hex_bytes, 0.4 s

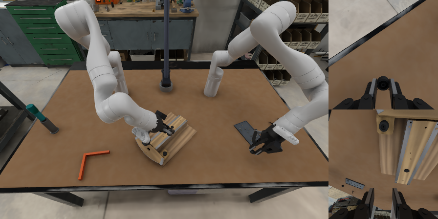R 19 576 374, 53 80 28, -69 21 69, 31. L 429 640 309, -39 90 -17, -76 -21 61, 21. Camera 772, 0 76 65, 100 0 0

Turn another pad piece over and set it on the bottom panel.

79450D68BA7A33676AA31A49B7F7A555DBC75DDCD1
